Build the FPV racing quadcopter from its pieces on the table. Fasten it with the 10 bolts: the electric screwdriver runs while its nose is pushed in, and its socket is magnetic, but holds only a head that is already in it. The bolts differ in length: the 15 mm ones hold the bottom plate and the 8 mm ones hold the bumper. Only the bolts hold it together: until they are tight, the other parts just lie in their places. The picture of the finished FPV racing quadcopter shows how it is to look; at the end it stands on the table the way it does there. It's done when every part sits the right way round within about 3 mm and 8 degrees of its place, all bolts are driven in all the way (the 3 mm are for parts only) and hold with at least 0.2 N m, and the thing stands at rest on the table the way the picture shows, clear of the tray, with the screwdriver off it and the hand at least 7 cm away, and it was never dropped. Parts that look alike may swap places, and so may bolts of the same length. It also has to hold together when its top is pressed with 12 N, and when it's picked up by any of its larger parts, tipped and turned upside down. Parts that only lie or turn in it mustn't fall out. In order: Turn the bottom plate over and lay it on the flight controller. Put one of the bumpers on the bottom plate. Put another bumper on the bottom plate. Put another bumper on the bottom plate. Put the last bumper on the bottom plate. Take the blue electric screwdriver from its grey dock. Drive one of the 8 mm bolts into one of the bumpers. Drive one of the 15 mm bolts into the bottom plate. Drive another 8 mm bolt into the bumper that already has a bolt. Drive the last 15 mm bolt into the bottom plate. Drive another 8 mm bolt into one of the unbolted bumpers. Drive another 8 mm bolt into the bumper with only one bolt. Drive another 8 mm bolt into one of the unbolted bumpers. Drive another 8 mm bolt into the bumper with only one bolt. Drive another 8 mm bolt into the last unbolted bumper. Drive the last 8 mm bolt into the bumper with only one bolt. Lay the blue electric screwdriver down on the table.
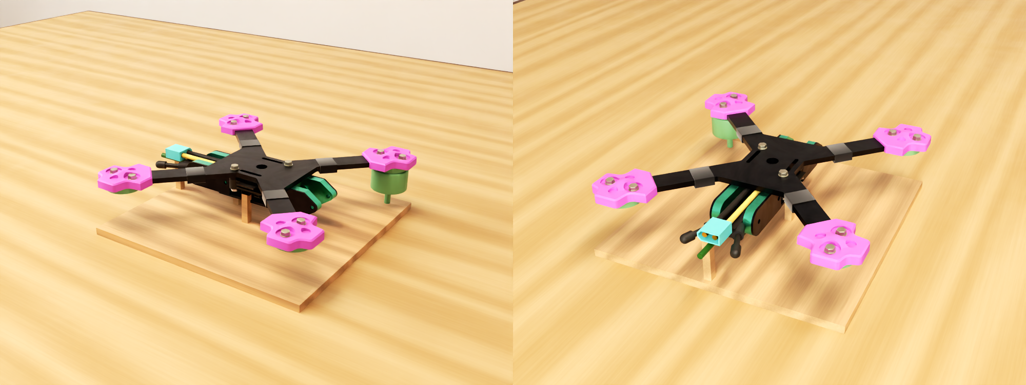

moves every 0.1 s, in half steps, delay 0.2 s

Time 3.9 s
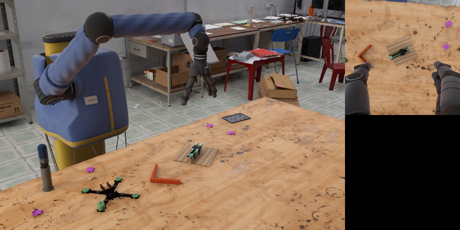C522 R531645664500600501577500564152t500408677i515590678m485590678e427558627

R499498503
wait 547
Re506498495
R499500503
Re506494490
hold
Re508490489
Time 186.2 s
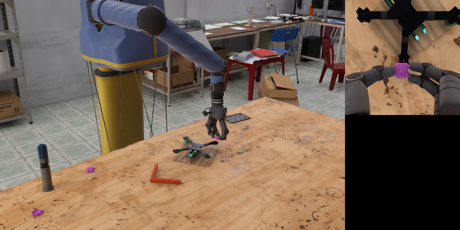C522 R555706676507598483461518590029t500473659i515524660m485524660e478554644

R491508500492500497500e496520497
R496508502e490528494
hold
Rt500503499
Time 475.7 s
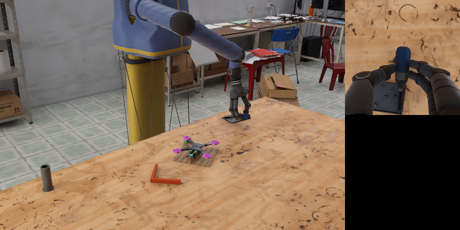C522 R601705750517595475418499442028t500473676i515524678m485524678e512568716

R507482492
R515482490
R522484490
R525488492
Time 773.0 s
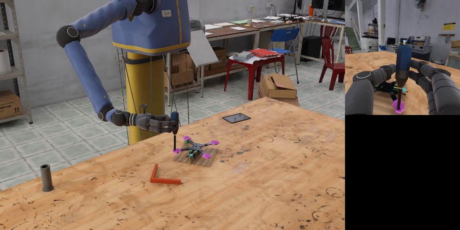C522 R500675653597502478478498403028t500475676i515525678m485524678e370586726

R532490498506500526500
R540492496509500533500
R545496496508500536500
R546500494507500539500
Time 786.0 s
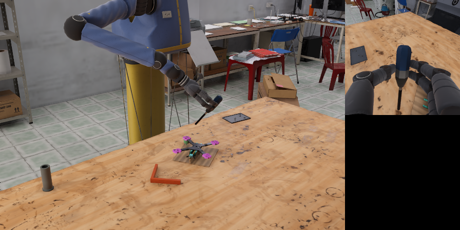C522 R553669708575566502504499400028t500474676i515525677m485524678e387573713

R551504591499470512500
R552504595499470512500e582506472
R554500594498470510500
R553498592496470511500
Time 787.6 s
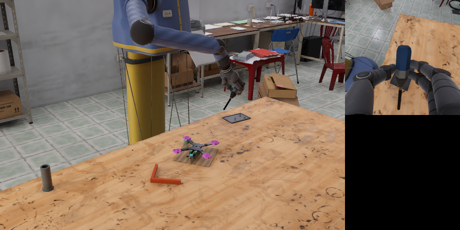C522 R596676785535581546580500440028t500474676i515525677m485524678e470576703

R546524587500470500500
R542542569500472500500
R528552544500478500500e569524529
R515550517500486500500
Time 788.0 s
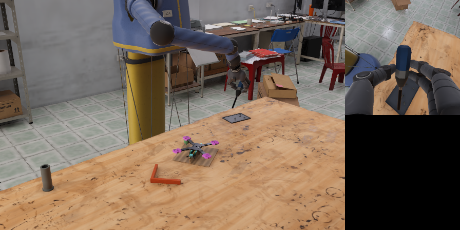C522 R607684803523581554592500461028t500474676i515525677m485524678e492579710

R505538496499492498500
R497528488
R497518490
R498506496
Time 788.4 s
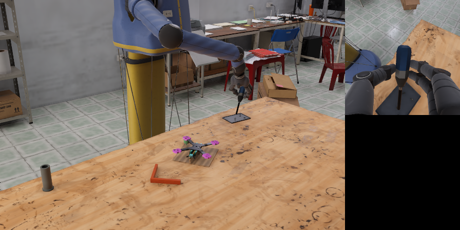C522 R608691803520581555594500466028t500474676i515525677m485524678e497583712

hold
hold
R501496502
hold
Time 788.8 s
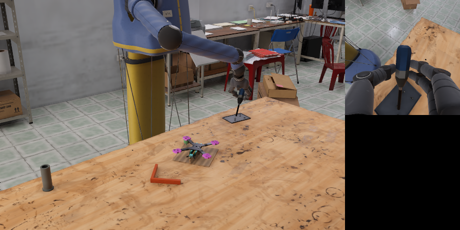C522 R608693802521581555594499465028t500474676i515525677m485524678e497584712

hold
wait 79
R500498500500498504500
R503502496503492512500
R504506494504488518500
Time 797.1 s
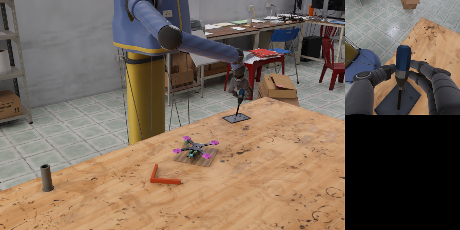C522 R608693802520581555594500466028t500474676i515525677m485524678e497584712

R504510494506484522500e564482527
R501508493505486520500
R499506494503488516500
R497504493503492510500
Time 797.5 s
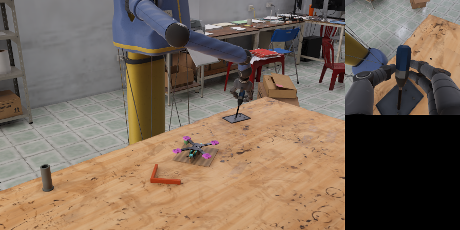C522 R608695800503580560596515475028t500474676i515525677m485524678e508581717

R496504491
R495504489
R497502493498500501500
R497500495
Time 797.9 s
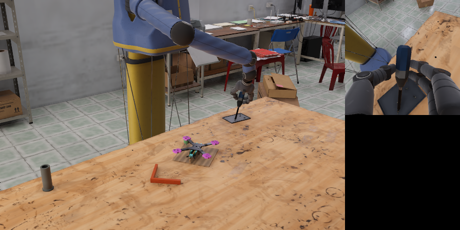C522 R607697798498579561596519479028t500474676i515525677m485524678e511580718

R498498496
R498498496
R497498495
R497500495
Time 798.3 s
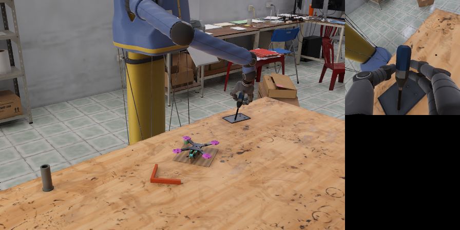C522 R606697796497580561596519479028t500474676i515525677m485524678e511580718

R499502498
R498502501
hold
hold
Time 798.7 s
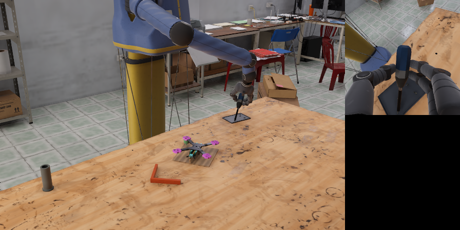C522 R606698795497580560596519479028t500474676i515525678m485524678e511580718

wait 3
R497498499
R493500495
R489502490498500501500
R487502486m500482494e499492498
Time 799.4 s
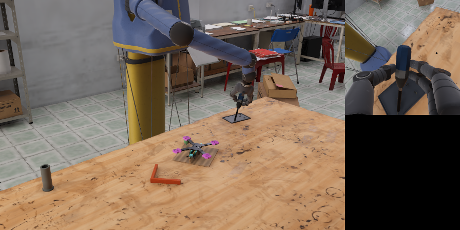C522 R605699795497580560596519479028t500474676i515525678m485524677e510580718

R486500485498500501500
R486500485498500501500
R487502486498500501500
R493498490498500501500
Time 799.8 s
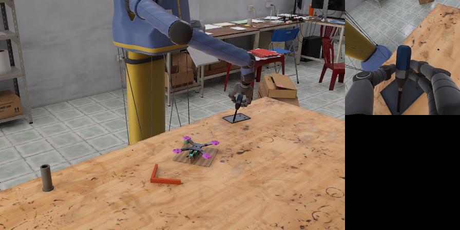C522 R602700791497581559596520478028t500474676i515525678m485523677e509579717

R496496495
R496498495
R496500497498500501500
R497502499496500502500
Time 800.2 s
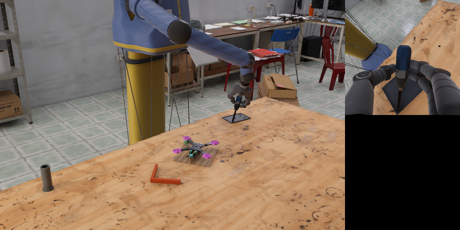C522 R602699790496581558596520478028t500474676i515525678m485524677e508578716

R498504501493500503500
R499508503491500504500
R500512504489500505500
R501512506487500506500
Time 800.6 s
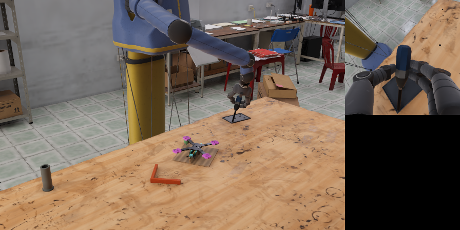C522 R602700790495584555595520477028t500474676i515525678m485524678e510577717

R501510506488500503500
R500510504490500503500
R500504504493500503500
R502494508
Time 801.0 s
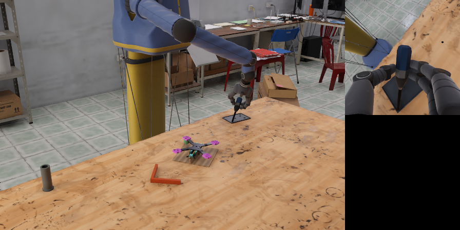C522 R602703791493587549595521476028t500474676i515525678m485524678e515577720

R503488510
R502484513
R501482520
R500484527e508494503
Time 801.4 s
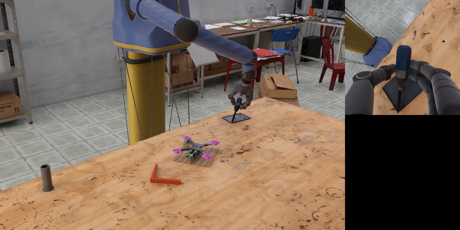C522 R602702793492588547594522475028t500474676i515525677m485524678e516576721

R498488528
R495490527
R495492518
hold
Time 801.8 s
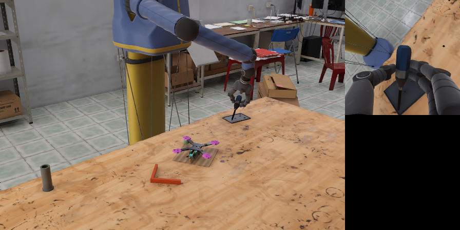C522 R602700797492588547594522476028t500474676i515525677m485524678e517575721

hold
hold
hold
hold
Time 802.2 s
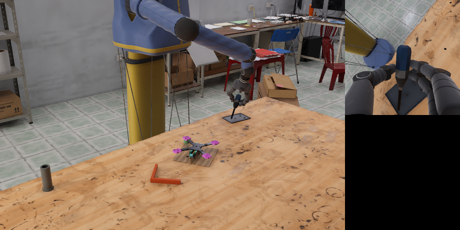C522 R602700799492588547594522476028t500474676i515525677m485524678e517575721

hold
hold
hold
hold
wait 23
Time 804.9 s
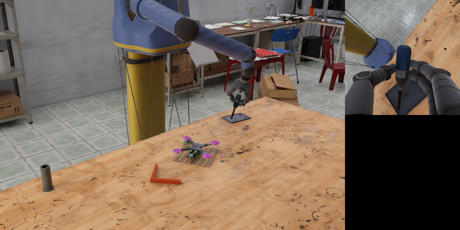C522 R602700799492588547594522476028t500474676i515525677m485524678e517575721

hold
hold
hold
hold
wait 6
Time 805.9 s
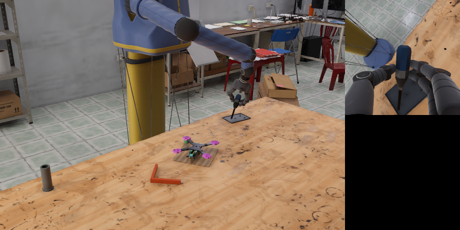C522 R602700799492588547594522476028t500474676i515525677m485524678e517575721

hold
hold
hold
hold
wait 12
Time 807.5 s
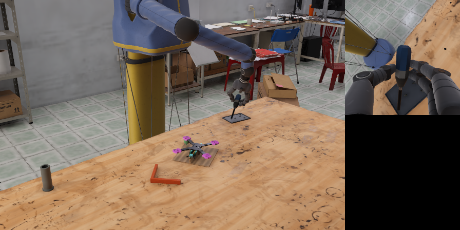C522 R602700799492588547594522476028t500474676i515525677m485524678e517575721

hold
hold
hold
hold
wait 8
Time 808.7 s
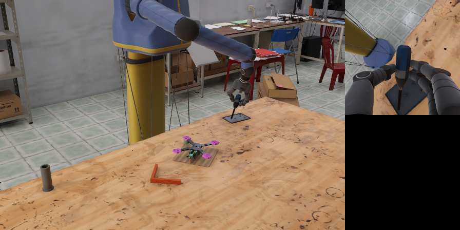C522 R602700799492588547594522476028t500474676i515525677m485524678e517575721

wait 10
R501490502
R500476500
R497462499
R492448497e485472487
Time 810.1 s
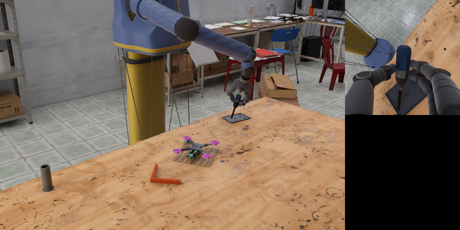C522 R602697798492588547594522475028t500474676i515525677m485524678e517574720

R486436489504506498500
R482422477509514496500e429474459
R475414467514520491500
R474412464514522491500e390484451
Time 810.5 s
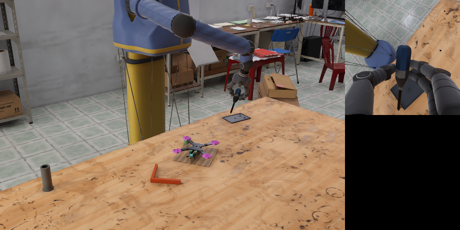C522 R600686796496587549594521471028t500474676i515525677m485524678e508569715

R468414457515524490500
R465422450515524490500e374492459
R457434439513524489500
R453444430512522488500
